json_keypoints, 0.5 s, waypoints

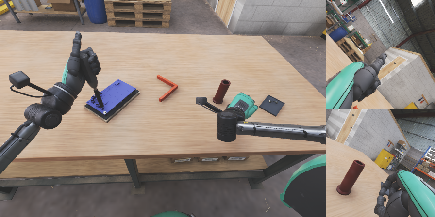R 414 -424 85, 35 -43 -83, 35 -77 54, 0, tips 18 40 106, 19 54 107, 6 45 63, -10 43 56, -22 42 51. L 571 1 274, 18 -97 15, -97 -20 -15, 0, tips 67 -95 80, 22 -42 78, 5 -37 74, -11 -36 71, -29 -44 75. Base. Head -18 42. Camera 139 -26 518, 61 -23 -76, -31 -95 4
{"right": {"points": [371.9, -372.9, 185.3, 410.2, -416.8, 79.9, 417.2, -432.1, 90.7], "thumb": [18.2, 39.7, 105.9], "index": [19.0, 53.8, 107.1], "middle": [6.4, 44.7, 63.2], "ring": [-10.0, 43.2, 56.1], "little": [-21.9, 41.8, 50.6]}, "left": {"points": [549.8, 118.2, 255.1, 561.2, -0.5, 272.1, 580.5, 3.4, 275.0], "thumb": [66.7, -94.8, 79.5], "index": [21.9, -41.8, 77.8], "middle": [5.0, -37.2, 73.6], "ring": [-11.3, -35.7, 71.4], "little": [-28.7, -44.5, 74.8]}, "base": [0.0, 0.0, 0.000], "head": [-0.316, 0.732]}

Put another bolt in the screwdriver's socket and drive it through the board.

{"right": {"points": [368.2, -301.9, 184.2, 417.5, -356.0, 88.6, 428.7, -365.8, 102.0], "thumb": [19.2, 50.7, 100.7], "index": [23.0, 39.8, 94.1], "middle": [6.3, 44.7, 63.8], "ring": [-10.1, 43.3, 55.9], "little": [-21.7, 41.8, 50.5]}, "left": {"points": [549.8, 118.4, 256.0, 561.1, -0.3, 272.3, 580.7, 3.6, 275.3], "thumb": [64.8, -95.2, 79.9], "index": [21.8, -41.7, 74.6], "middle": [4.7, -39.0, 69.6], "ring": [-11.3, -36.8, 67.5], "little": [-28.8, -44.3, 73.4]}}
